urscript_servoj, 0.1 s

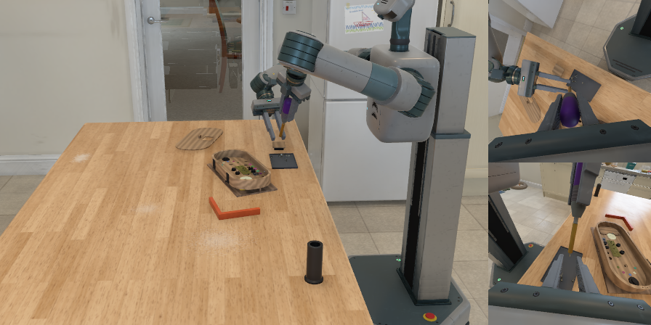R joints 75 63 -86 120 -55 55 -64, 447 -144 853, -20 76 -61, 97 25 0, 30. L joints 116 24 -102 133 -90 47 -31, 424 -66 963, 10 -50 -86, -57 68 -46, 34. Torso joints 589. Base. Camera 646 1947 1562, -3 -93 -36, -100 4 -1
servoj([1.3025, 1.0963, -1.4923, 2.0974, -0.9684, 0.9535, -1.1161]) # right
rq_move(194) # right
servoj([2.0205, 0.4268, -1.7877, 2.3133, -1.5777, 0.8143, -0.5496]) # left
rq_move(186) # left
set_torso([0.589])
set_base([0.000, 0.000, 0.0000])

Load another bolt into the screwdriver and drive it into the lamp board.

servoj([1.3405, 1.0887, -1.5032, 2.0767, -0.9491, 0.9704, -0.9770]) # right
rq_move(171) # right
servoj([2.0478, 0.4637, -1.7672, 2.3017, -1.4790, 0.8454, -0.6405]) # left
rq_move(206) # left
set_base([0.000, 0.000, -0.0003])
